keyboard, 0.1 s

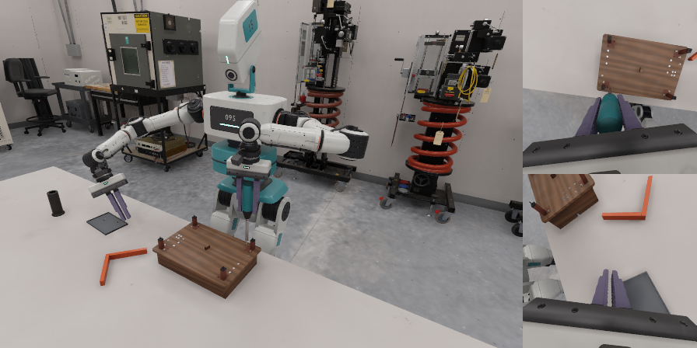R -521 633 972, 44 87 -23, -86 34 -38, 8. L -27 470 796, -1 100 -1, -97 0 23, 37. Base. Camera 687, 1 40 92, 100 -4 0

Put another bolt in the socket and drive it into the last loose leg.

R> a23 f4 w10 i4 e4 j4 L> d2 f2 s1 x37
